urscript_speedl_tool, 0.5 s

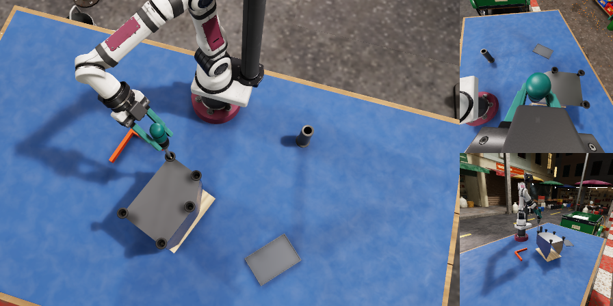R -177 958 339, 52 77 -37, -58 -1 -82, 34. Camera 1307, -1 95 30, 100 1 0

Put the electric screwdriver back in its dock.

speedl(in_tool([-0.001, -0.001, 0.005, 0.00, 0.00, 0.00]), a=5)
rq_move(178)
